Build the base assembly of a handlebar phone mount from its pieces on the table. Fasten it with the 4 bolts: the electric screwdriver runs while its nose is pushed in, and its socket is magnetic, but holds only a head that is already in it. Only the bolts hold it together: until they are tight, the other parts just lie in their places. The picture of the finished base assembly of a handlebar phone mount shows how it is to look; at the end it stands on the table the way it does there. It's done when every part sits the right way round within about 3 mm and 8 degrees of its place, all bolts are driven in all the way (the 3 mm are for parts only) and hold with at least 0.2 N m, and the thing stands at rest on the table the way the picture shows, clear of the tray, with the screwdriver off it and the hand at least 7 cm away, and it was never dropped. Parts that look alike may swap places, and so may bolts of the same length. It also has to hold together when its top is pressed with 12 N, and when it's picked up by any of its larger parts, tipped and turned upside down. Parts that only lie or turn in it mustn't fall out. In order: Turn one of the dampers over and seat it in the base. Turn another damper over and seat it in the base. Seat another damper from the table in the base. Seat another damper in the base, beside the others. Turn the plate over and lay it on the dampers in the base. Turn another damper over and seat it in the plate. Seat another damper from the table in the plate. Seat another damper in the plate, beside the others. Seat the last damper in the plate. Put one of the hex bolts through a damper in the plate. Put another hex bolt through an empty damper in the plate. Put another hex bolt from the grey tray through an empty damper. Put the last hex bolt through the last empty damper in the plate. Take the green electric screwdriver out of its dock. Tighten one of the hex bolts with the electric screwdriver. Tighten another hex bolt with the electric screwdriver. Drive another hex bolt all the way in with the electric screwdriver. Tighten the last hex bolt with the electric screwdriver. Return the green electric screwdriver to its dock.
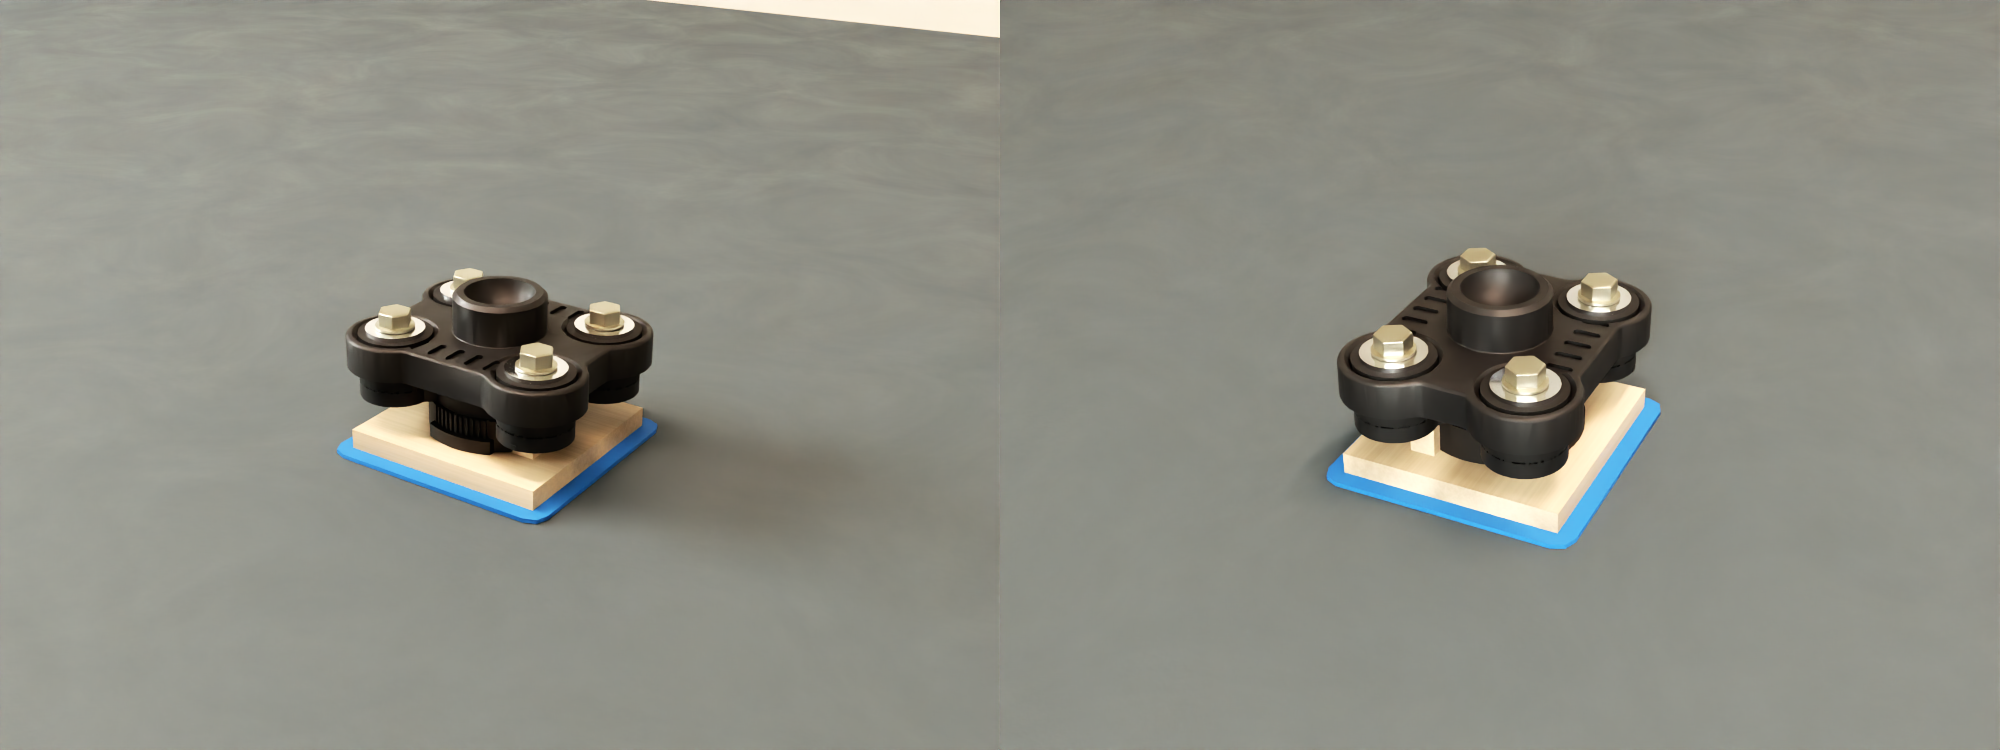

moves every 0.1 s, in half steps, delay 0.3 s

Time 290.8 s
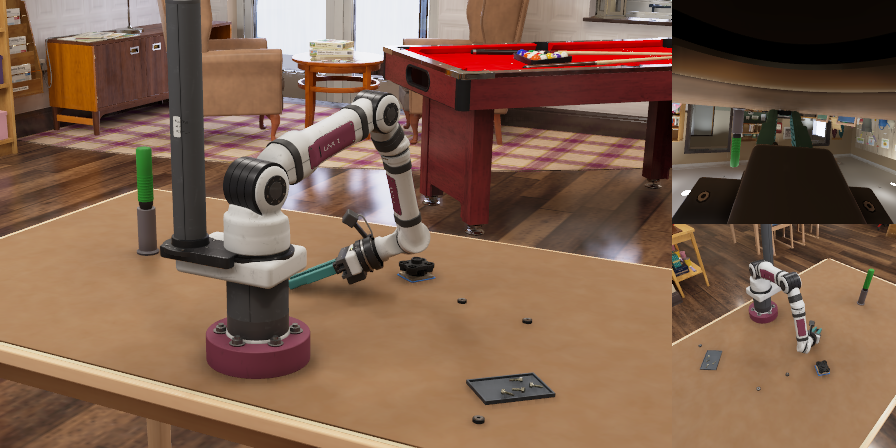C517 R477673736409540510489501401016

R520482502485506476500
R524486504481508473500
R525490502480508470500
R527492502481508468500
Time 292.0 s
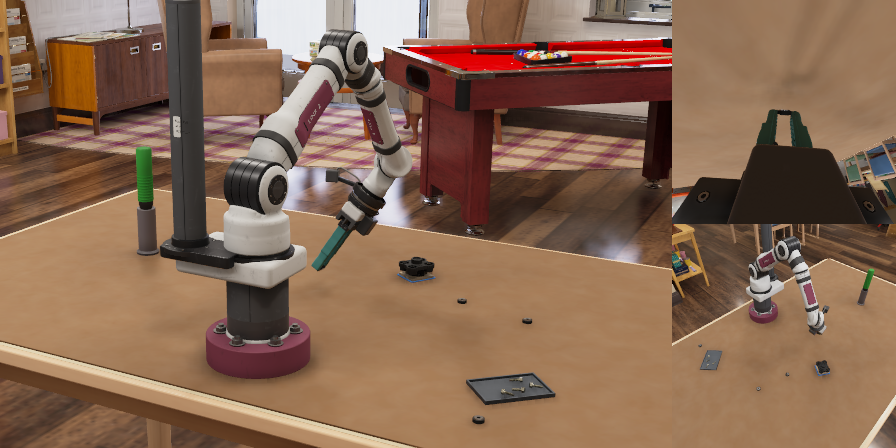C517 R491665737445584499467478408016

R524500504481510468500
R524500504481508468500
R525500502481508468500
R524500504481510468500
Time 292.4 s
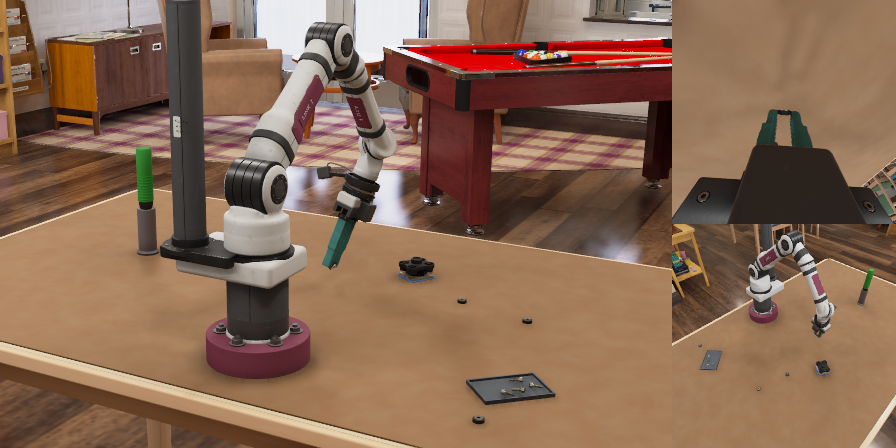C517 R498664738469594488454474415016

R524502504481510468500
R527502502481508468500
R527502502481508468500
R526502504481508468500
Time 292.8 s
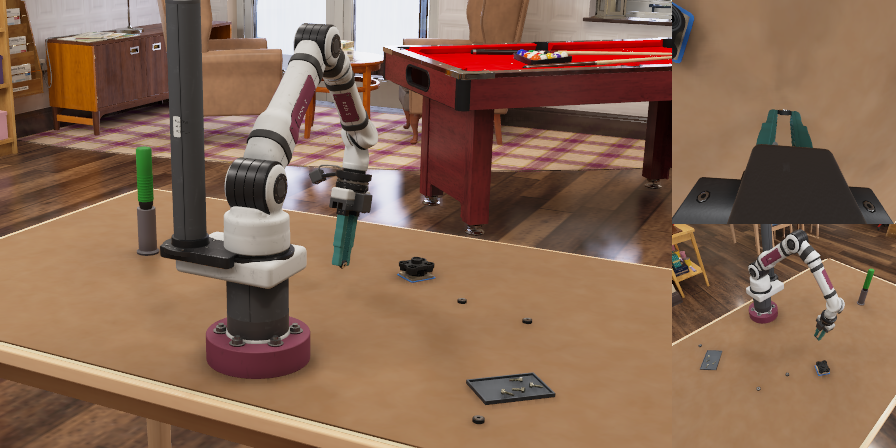C517 R503664739490596475442474423016

R526502504481508468500
R524504504481508468500
R525504502481508468500
R527506502481510468500
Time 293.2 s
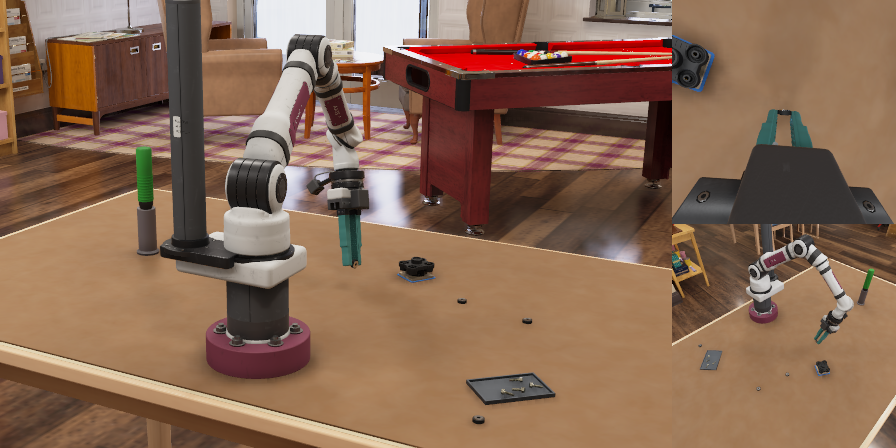C517 R508664739507593463433477429016

R527508502481510468500
R527508502481508468500
R524510504480506470500
R522512503481506473500
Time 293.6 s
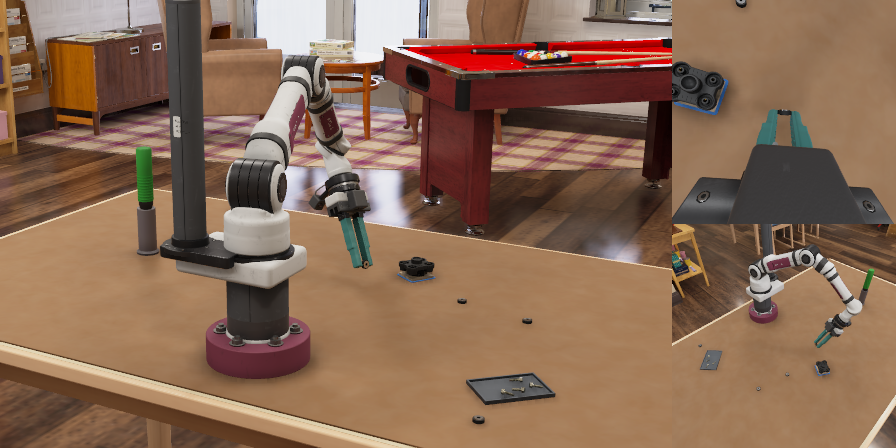C517 R514665740524582449424484438016

R520512502485506474500
R518514502488504479500
R513516500490504484500
R506518500495502490500
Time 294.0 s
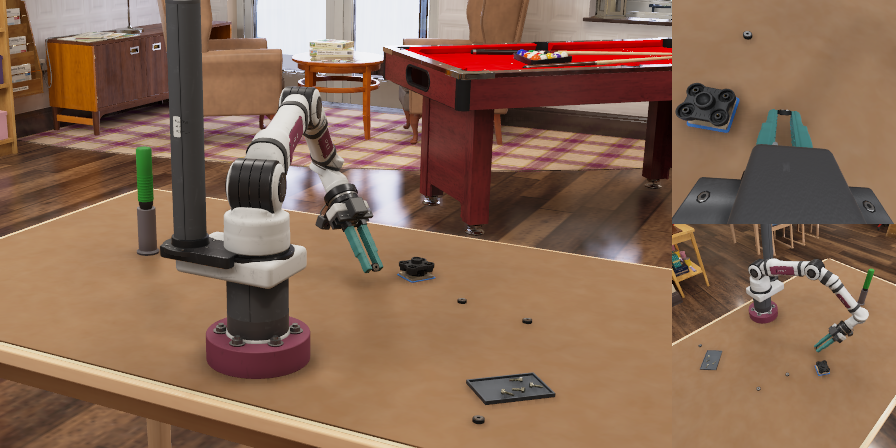C517 R519667741537568437418493444016

R504514501497500495500
R502508501
hold
R500500500
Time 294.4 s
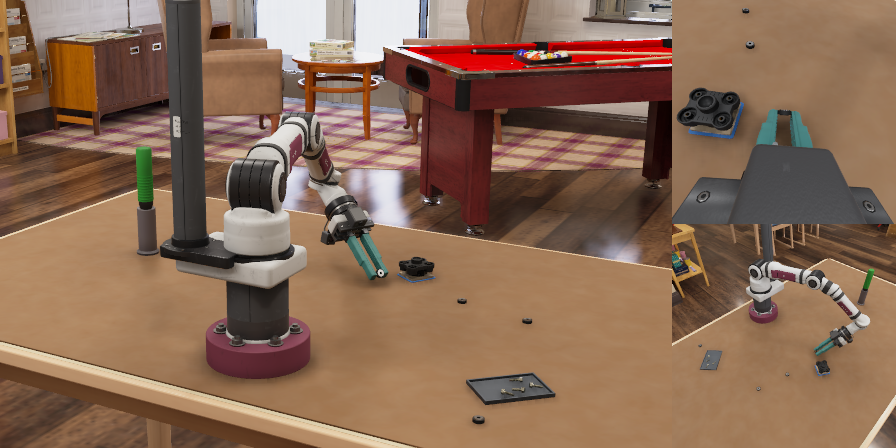C517 R521670741542560432416498446016

hold
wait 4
R500504500
R503508499
R503506499
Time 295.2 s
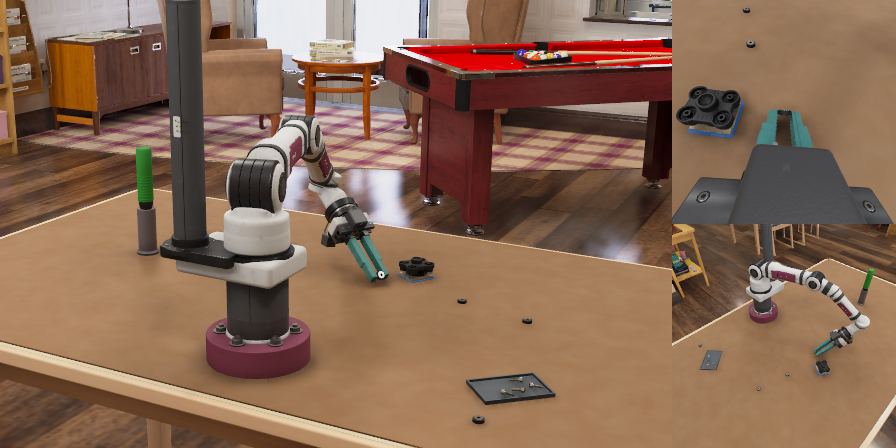C517 R521670741542560432416498446016

hold
hold
hold
hold
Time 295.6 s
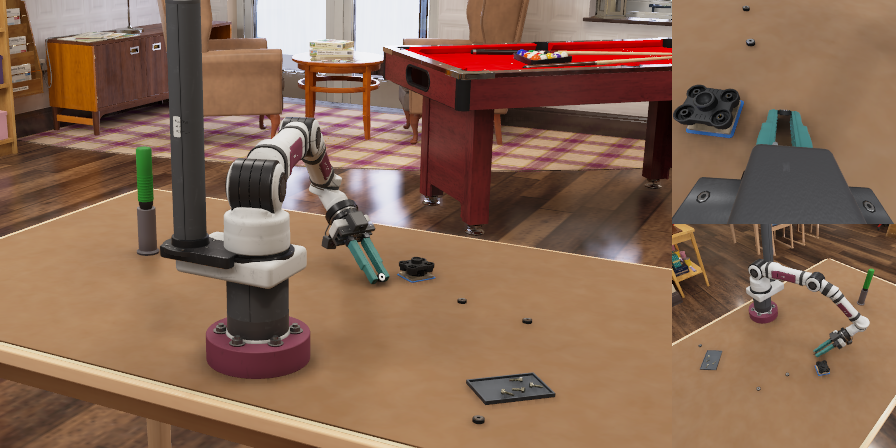C517 R521671741542560432416498446016

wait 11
R500500500500500500515
R500500500500500500511
hold
hold
hold
hold
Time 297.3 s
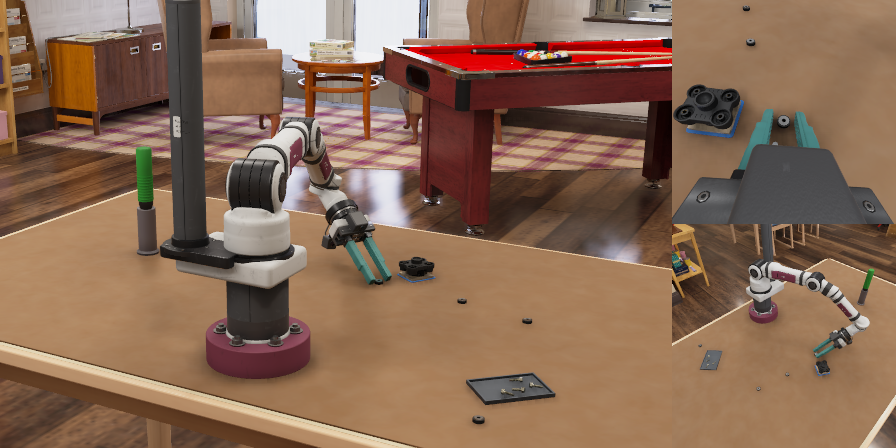C517 R521671741542560432416498446027

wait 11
R500496500502502501500
R499488502504504501500
R499484502510506503500
R499488502518512504500
R499494502523516506500
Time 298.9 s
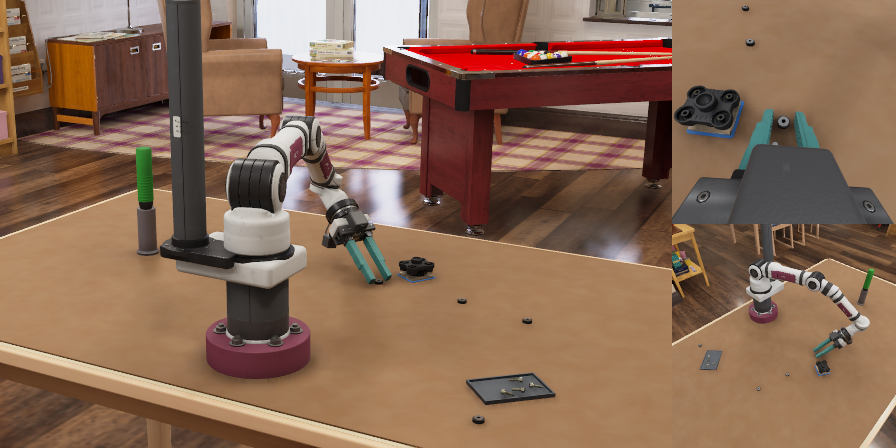C517 R521670741541561432415499447027

R497496501525518506500
R497496501527520507500
R499498502529522507500
R499498502530522506500
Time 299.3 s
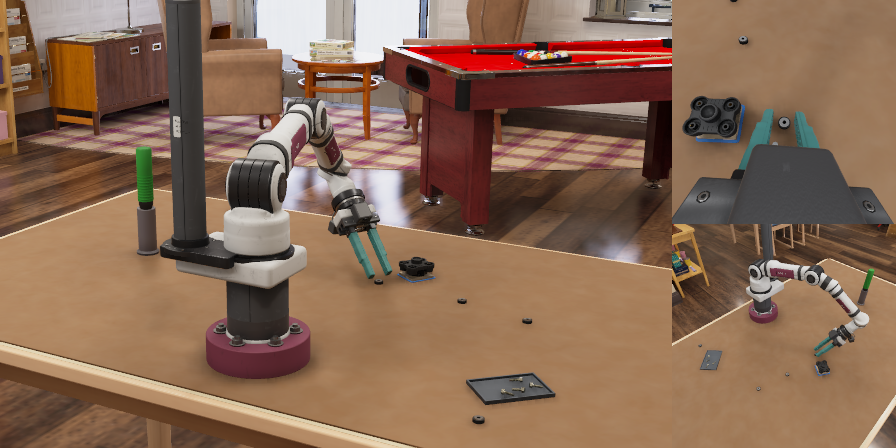C517 R521669741533571438411502455027

R499498502530520506500
R499498502529520507500
R499498502529520507500
R497498501529520507500
